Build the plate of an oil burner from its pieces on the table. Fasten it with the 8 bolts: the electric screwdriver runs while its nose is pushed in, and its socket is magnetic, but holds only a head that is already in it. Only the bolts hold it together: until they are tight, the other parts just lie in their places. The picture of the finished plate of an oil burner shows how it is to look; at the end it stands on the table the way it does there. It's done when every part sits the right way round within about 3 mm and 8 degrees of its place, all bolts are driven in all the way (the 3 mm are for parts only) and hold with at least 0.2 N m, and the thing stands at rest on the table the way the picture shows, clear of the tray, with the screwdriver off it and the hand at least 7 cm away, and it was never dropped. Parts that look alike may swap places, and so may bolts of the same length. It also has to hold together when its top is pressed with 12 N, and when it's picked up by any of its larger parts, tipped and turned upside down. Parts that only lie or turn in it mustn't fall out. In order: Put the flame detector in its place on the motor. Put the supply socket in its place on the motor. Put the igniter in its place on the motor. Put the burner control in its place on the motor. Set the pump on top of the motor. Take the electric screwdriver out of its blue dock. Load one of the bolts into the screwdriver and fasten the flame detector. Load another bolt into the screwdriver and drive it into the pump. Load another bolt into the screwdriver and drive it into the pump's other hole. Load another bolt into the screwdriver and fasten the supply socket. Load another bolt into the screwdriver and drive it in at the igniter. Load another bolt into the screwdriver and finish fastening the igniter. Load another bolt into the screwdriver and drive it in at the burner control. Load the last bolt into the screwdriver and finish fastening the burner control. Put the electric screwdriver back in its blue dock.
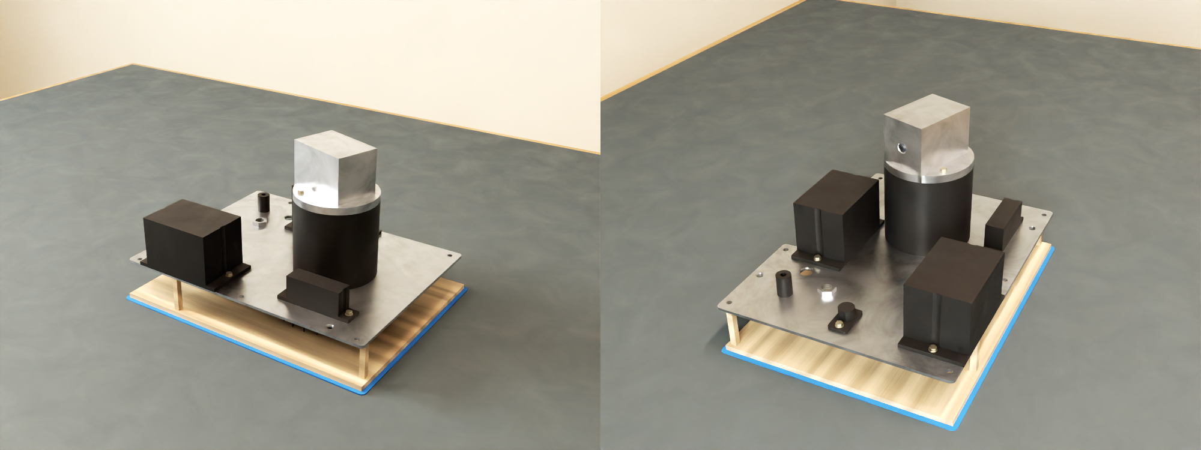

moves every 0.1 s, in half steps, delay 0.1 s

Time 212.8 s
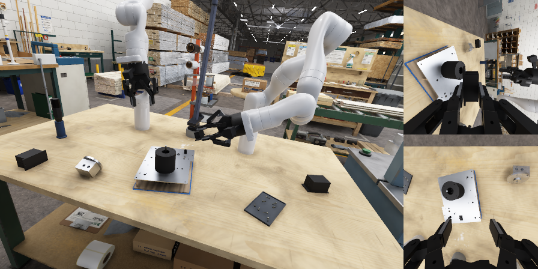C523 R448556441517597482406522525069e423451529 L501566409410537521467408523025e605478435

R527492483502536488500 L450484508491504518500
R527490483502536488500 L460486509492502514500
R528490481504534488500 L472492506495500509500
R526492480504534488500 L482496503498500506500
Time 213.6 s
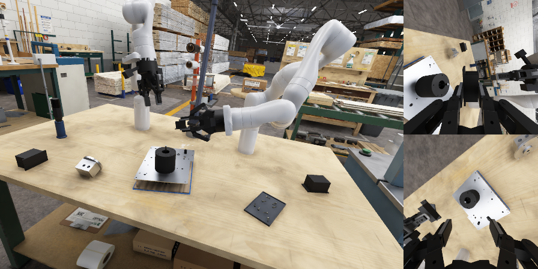C523 R460553433523594476437533570069e427452526 L489562411406526522481407531025e606482429

R527490483504534488500
R527490483504534485500
R528490481504534485500
R526492480506534487500
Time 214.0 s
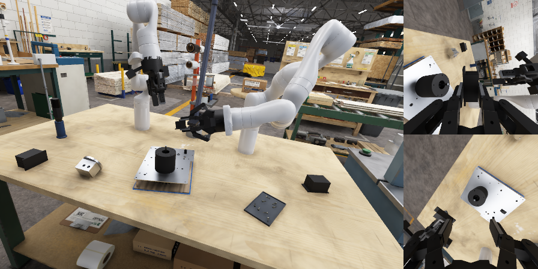C523 R466551429526593473461536585069e429453524 L489562411406526522481407531025e606482429

R528490481506532487500
R527492483506532487500
R529490483505532484500
R526490480505534484500
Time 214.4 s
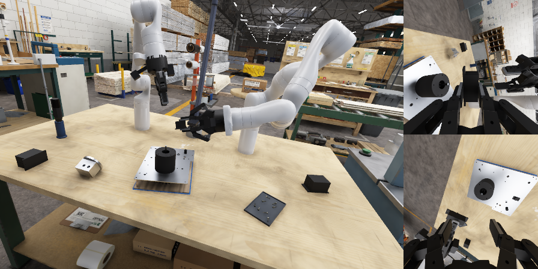C523 R472549425528591470487534593069e432454522 L489562411406526522481407531025e606482429

R526492480507534485500
R531496481507532485500
R526500480506530487500
R525506482506526487500e523506490
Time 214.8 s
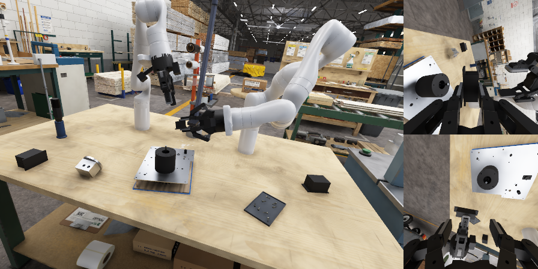C523 R478547421531589467515530594069e436455520 L489562411406526522481407531025e606482429

R525516482503518490500
R521526481502512494500
R514528486
R508520491
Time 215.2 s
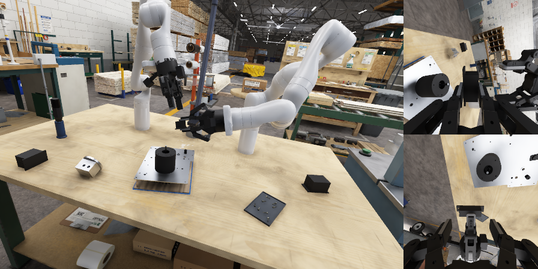C523 R483551417532588466528526592069e440457517 L489562411406527522481407531025e606482429

R501510496
R501504498
hold
hold
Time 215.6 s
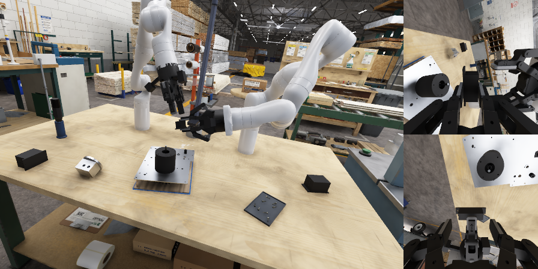C523 R484554416532588466528526592069e441457516 L489562411406526522481407531025e606482430

hold
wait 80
R501502498
R503506497
R505514494
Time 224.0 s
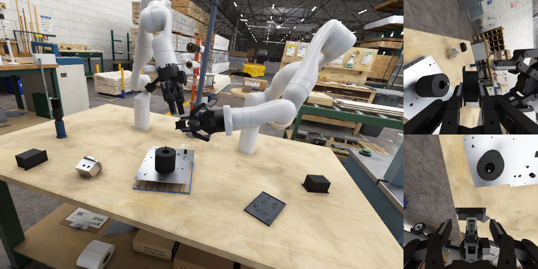C523 R484554416532588466528526592069e441457515 L489562411406526522481407531025e606482429

R508526491500500497500
R510532488
R509530489
R509522492
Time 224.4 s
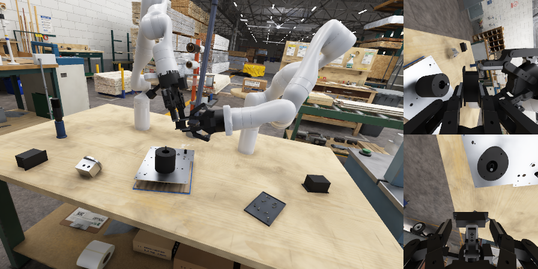C523 R486560414533588466528526592069e443459512 L489562411406527522481407531025e606482430

R505516494
R504506495
R501502498
hold
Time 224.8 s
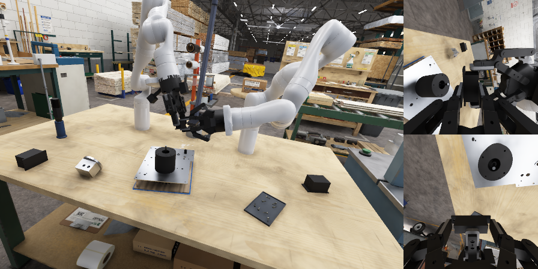C523 R487562413533588466528526592069e443460510 L489562411406527522481407531025e606482430

hold
hold
R500498500500500500460
R500498500500500500460
R501500498500500500460
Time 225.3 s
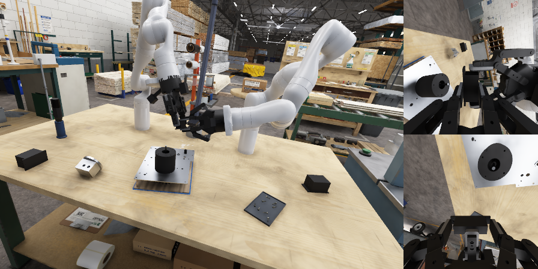C523 R487562413533588466528526592058e443460510 L489562411406526522481407531025e606482429

R500500500500498500490
R500500500500500500490
R500500500500500500490
hold
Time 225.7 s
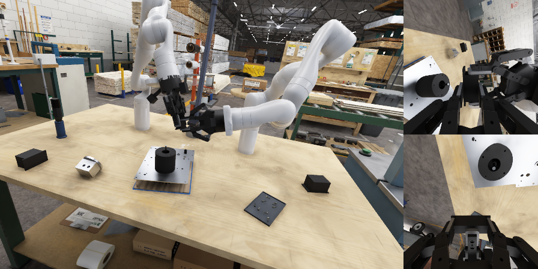C523 R487562413533588465528526592054e443460510 L489562411406527522481407531025e606482430

hold
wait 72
L500500500500500500515
L500500500500500500510
hold
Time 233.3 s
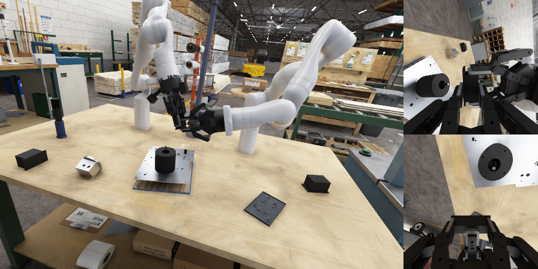C523 R487562413533588466528526592054e443460510 L489562411406527522481407531037e606482430

L500500500
hold
L507498498
L519494495
L536492490500500497500
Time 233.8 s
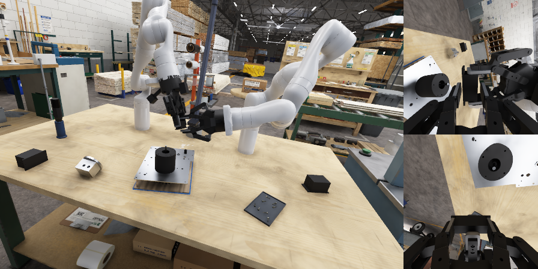C523 R487562413533588466528526593054e443460510 L490562411406526522481407531035e607482431

L547490486498502493500
R497492500502500501500 L554492484495502483500
R493482502503498503500 L554494484494500475500
R482460503505496504500 L549498483492500468500
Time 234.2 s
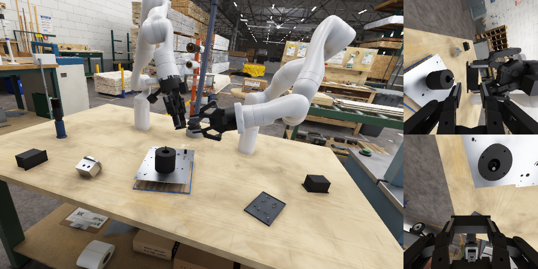C523 R486561413533588466528525593054e443460510 L500560409409535522473409533035e606474439

R469442503505496507500 L547502484492500465500
R453432504507494508500 L540502489492502465500
R442438508511492509500 L538502487492502462500
R434464508511492509500 L537502486492500462500
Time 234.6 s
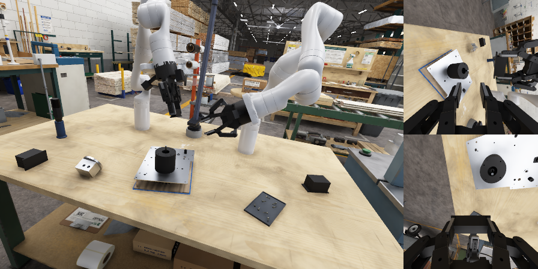C523 R479549414530591471523523595054e440458512 L510560405420557519452421538035e597464450

R434496508509494508500 L537502486492500462500
R444542509512494507500 L537502486492500462500
R454574506512492510500 L536500488490502464500
R465598508512490510500 L537502489490502464500
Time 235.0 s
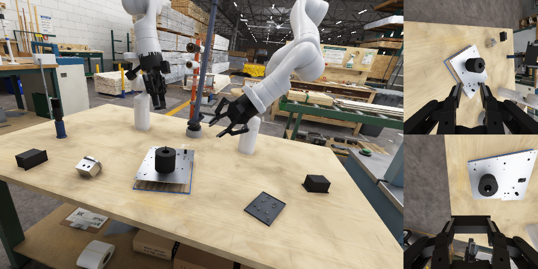C523 R466551416526595480517516597054e438460507 L519561403438577515433439541035e588459458

R473604504511492509500 L538502487492500462500
R479606504511492509500 L537500486492500462500
R483608505511492509500 L538500487492500462500
R482606503509492508500 L538502487492500462500
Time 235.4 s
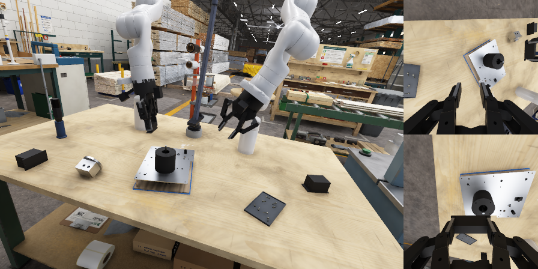C523 R460574417520598490509508599054e441467496 L527561400461591510420461545035e581456462

R485606503509492508500 L537500486490500464500
R487600503508494506500 L534502489492502465500
R492592501506494505500 L532500490494502469500
R494574501505496504500 L526500490494500475500
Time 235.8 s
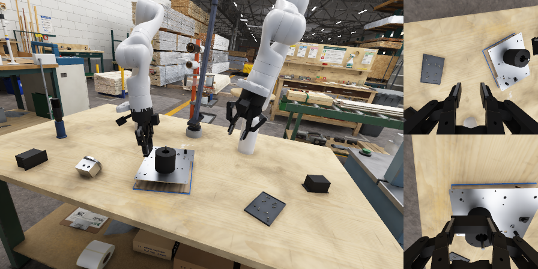C523 R457596417515599498503502600054e444476484 L536561397485599504413485547035e575456464

R496560502 L519502492494500479500
R497542500 L512502494496500486500
R499528502 L507500498498500490500
R500512500 L504500498
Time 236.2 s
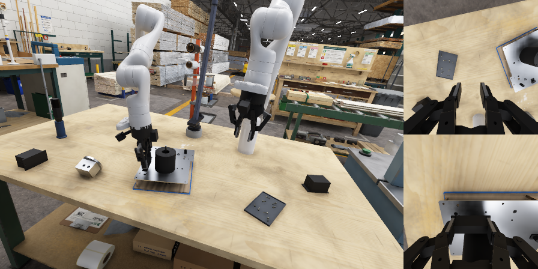C523 R456608418514599500502500600054e445480479 L540561396497600501411497546035e573456464

hold
hold
L500500500
hold
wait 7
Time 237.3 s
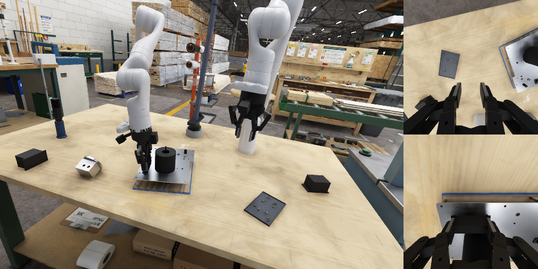C523 R456609418514599500502500600054e445480479 L540561396499600501412499547035e573456464

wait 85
R500502500
R500504500
R500504500
hold
R500502500
R500504500
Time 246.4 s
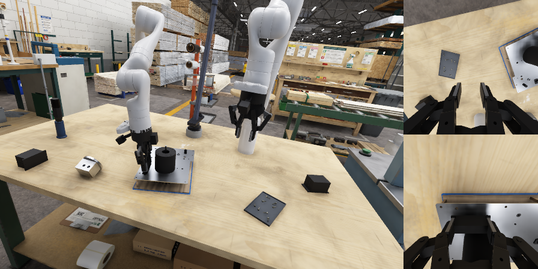C523 R456610418514599500502500600054e445481479 L540561396499600501412499547035e573456464

R500506500
R500506500
R500506500
hold
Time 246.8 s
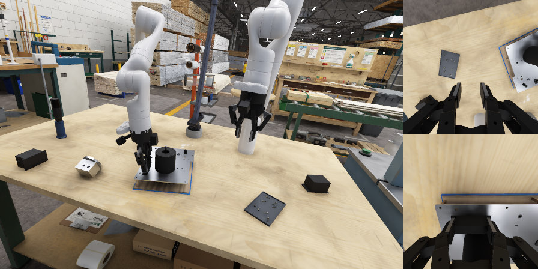C523 R456611418514599500502500600054e445481478 L540561396499600501412499547035e573456464

hold
hold
hold
hold
hold
hold
hold
hold
hold
hold
hold
R500504500
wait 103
R500504500500500500514
R500504500500500500510
hold
hold
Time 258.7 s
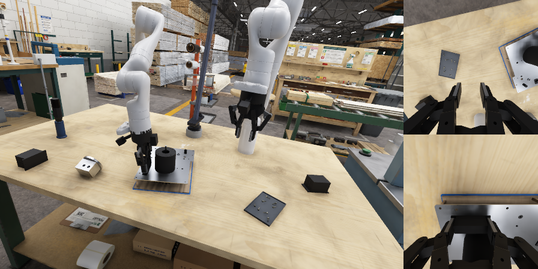C523 R456612418514599500502500600069e445482478 L540561396499600501412499547035e573456464

R500496500
R500486500
R496474499
R482462501
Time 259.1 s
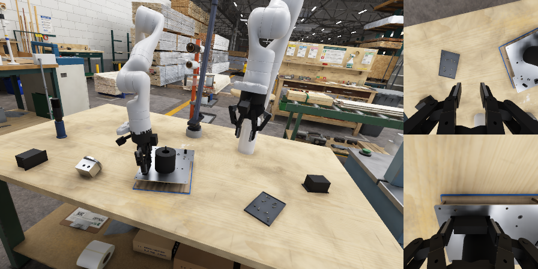C523 R456610418514599500502500600064e445480479 L540561396499600501412499547035e573456464

R463458504500502497500
R437466505499504492500
R416480509497504487500
R400492512497506485500
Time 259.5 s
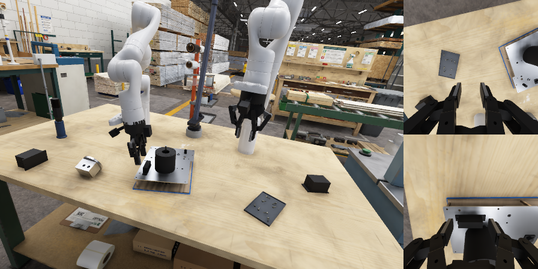C523 R446602418518598498504501600064e434475482 L540561396499600501412499547035e573456464

R397498512497506485521
R395504513497506485500
R396504511497506485500e418502496
R395504513497506485500
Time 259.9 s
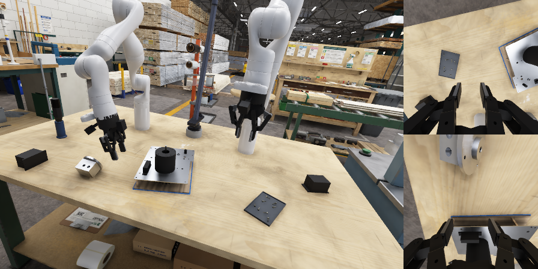C523 R424602421529596495508503600075e416473482 L540561396499600501412499547035e573456464

R395504513497506485500
R395504513497508485500
R396504511497506485500
R395506513497506485500
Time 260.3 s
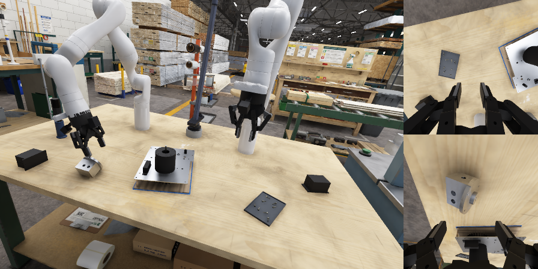C523 R401603424538592491513504599085e397476481 L540561396499600501412499547035e573456464

R396504511498506483500
R396504511500506484500
R396506511500506484500
R396506511497506485500
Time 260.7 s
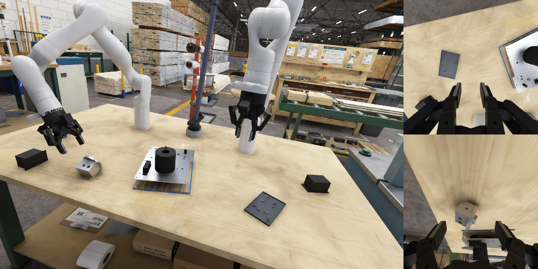C523 R379604426548587488518504598085e378484481 L540561396499600501412499547035e573456464

R395506513497506485500
R396506511498506483500
R399508511500506484500
R406508511499506486500
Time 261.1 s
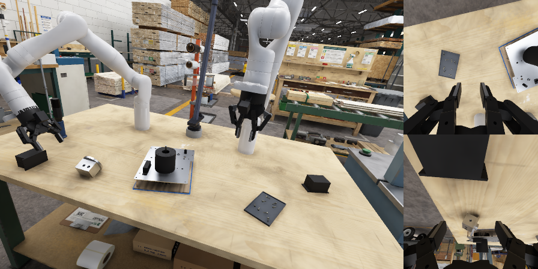C523 R356604429557580484523503597085e359498482 L540561396499600501412499547035e573456464

R414508511499504486500
R423508510499504489500
R431508506499504489500
R442510502499504489500
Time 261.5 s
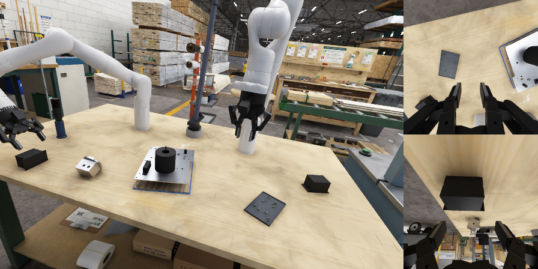C523 R338606431564575482526501597085e344513486 L540561396499600501412499547035e573456464

R452516502500502490500
R471520497501502493500
R491524495499502494500
R506524492
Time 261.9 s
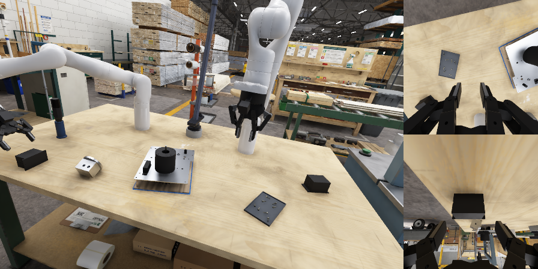C523 R329609431568571480528500596085e336527488 L540561396499600501412499547035e573456464

R511518493
R509508495
hold
hold
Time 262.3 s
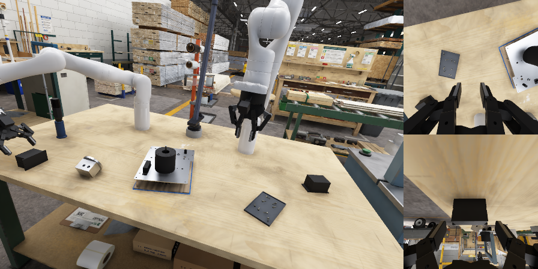C523 R330612430569570480528500596085e337528487 L540561396499600501412499547035e573456464

hold
hold
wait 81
R501502498
R505506497
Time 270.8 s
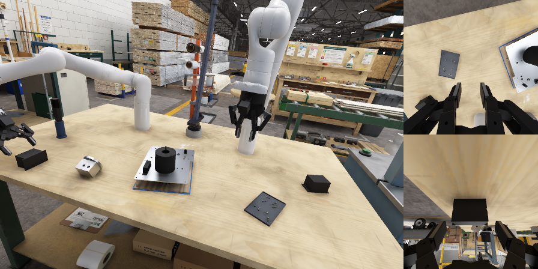C523 R330612430569570480528500596085e337528487 L540561396499600501412499547035e573456464

R514514496
R521522494
R522524492
R521520494
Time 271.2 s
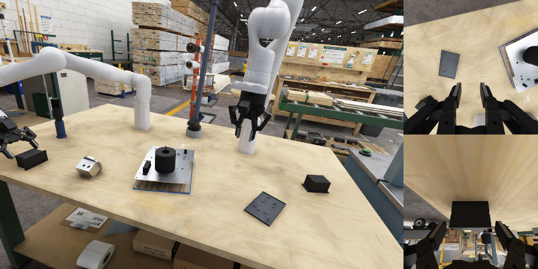C523 R334616429569570480528500596085e338527485 L540561396499600501412499547035e573456464

R517516495
R511510496
R505506497
hold
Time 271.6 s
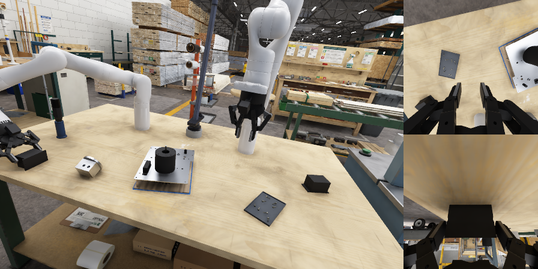C523 R337619428569570480528500596085e339527484 L540561396499600501412499547035e573456464

hold
R500500500500500500460
R500500500500500500460
R500500500500500500460
R500500500500500500460
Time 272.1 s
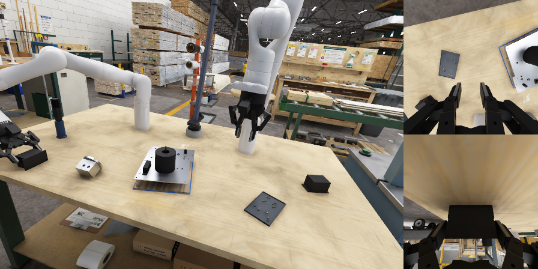C523 R337619428569570480528500596070e339526484 L540561396499600501412499547035e573456464

R502500501500500500490
R502500501500500500490
R500500500500500500490
hold
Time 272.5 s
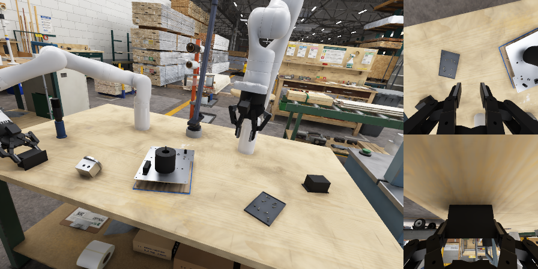C523 R337619428569570480528500596070e339526484 L540561396499600501412499547035e573456464

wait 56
R500494500
R500482500
R500456500
R498432499500500503500
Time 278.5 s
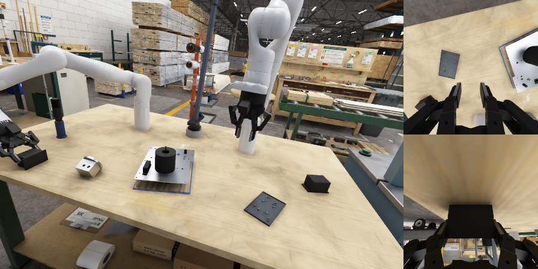C523 R337617428569570480528500596070e340524484 L540561396499600501412499547035e573456464

R500424500499500507500
R510432500500498513500
R526448500500498516500e553418494
R543462501502498517500
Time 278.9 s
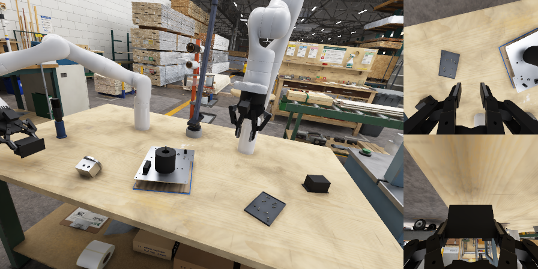C523 R338602428564574480528502596070e348507485 L540561396499600501412499547035e573456464

R554474503501498518500
R562478503502498520500
R573480502501498521500
R581482501501498521500
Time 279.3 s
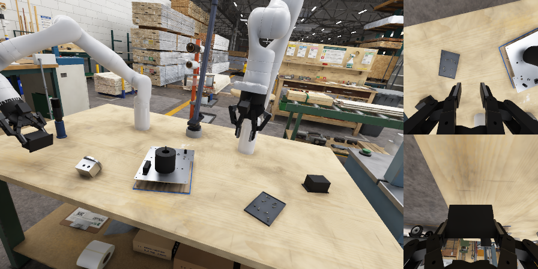C523 R350597428553583481526506596070e365489485 L540561396499600501412499547035e573456464

R587482504501498524500
R594482504503498525500
R600482504503498525500
R599482505504498527500
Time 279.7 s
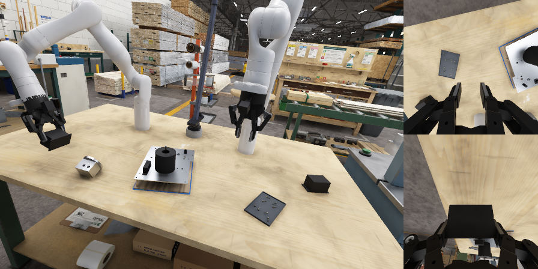C523 R370594429538591482524509597070e388472490 L540561396499600501412499547035e573456464

R596482505503498528500
R599482505503496525500
R593484506504496524500
R589482505502498523500
